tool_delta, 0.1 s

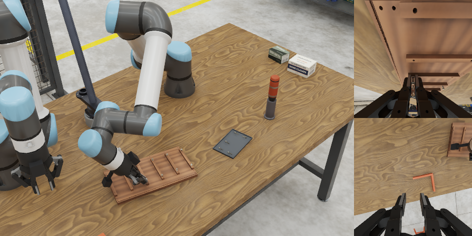R -383 839 766, 0 100 -1, 91 0 42, 30. L -155 1093 1018, 49 84 22, -42 0 91, 6. Camera 1140, -2 63 78, 100 2 0

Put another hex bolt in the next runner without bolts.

R500500500 L500501500500500500514
